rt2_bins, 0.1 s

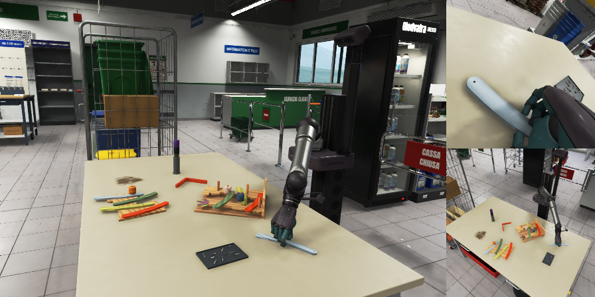R 583 570 -5, 1 2 -100, 81 59 2, 16, tips 16 25 105, 17 68 106, 6 44 73, -10 40 64, -21 39 58. Base. Camera 1199 1416 573, -38 -90 -22, -92 38 3

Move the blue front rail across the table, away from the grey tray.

0 128 128 128 128 128 128 255 128 129 128 128 128 128 128 128 127 128 128 127 128 128 127 128 128 128
